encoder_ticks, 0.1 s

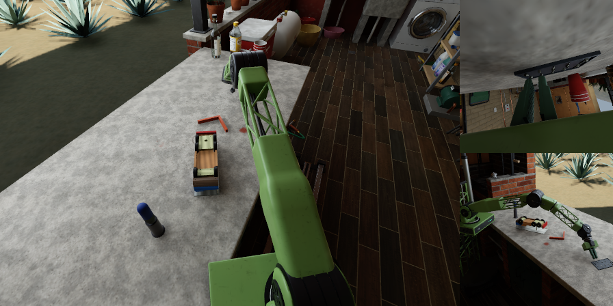R joints -2 70 54 -74 41 -75, 1258 -121 25, 53 -62 -58, 76 65 0, 11. Torso joints 580. Base. Head -8 48. Camera 18 184 740, 66 -9 -74, -14 -99 0
2030,2848,2666,1207,2518,1189,11,580,0,0,2048,1958,2594

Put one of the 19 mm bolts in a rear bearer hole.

2032,2853,2655,1213,2519,1180,11,580,0,0,2048,1959,2595
